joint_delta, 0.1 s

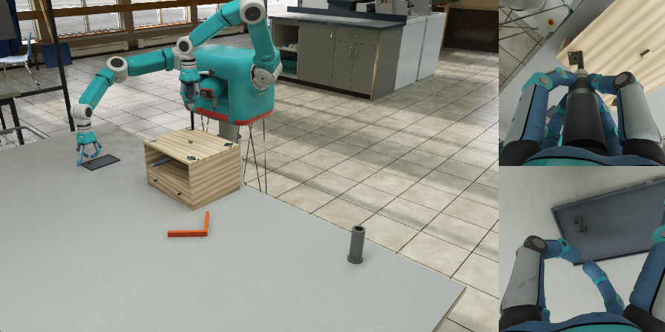R joints 83 40 -106 53 -68 63 84, 591 -297 805, 0 0 -100, -50 87 0, 9, tips 0 -11 111, 96 0 108, 0 11 111, -90 0 114. L joints 151 45 -123 119 -37 56 155, 325 102 1089, 2 2 -100, 0 100 2, 22, tips 0 15 122, 17 0 122, 0 -20 122, -19 0 122. Torso joints 429. Base. Camera 1450 1383 1588, -68 -59 -43, -65 76 0

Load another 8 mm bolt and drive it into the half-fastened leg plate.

R500499500498500501499499t500500500i500500500m500499500r497500497 L496498498504497493501485t499477485i464502472m497534476r537502471 B500500500
